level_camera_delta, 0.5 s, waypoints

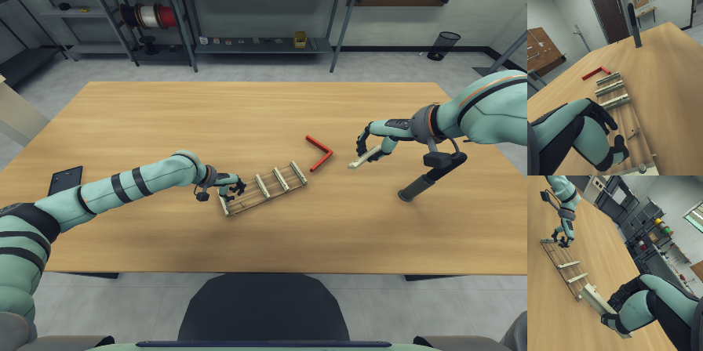R 239 328 277, 0 100 0, -59 0 81, 8, tips 13 27 104, 18 49 105, 3 48 105. L -89 534 270, 18 94 -29, -76 -5 -65, 4, tips 14 -27 91, 15 -51 92, 5 -36 62. Base. Head 0 48. Camera 579, 0 83 55, 100 0 0

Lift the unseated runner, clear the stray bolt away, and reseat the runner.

R506499500500503500492t501510497i500494498m500496498 L502504500500500500499t500500500i499500500m500500501 B500500500
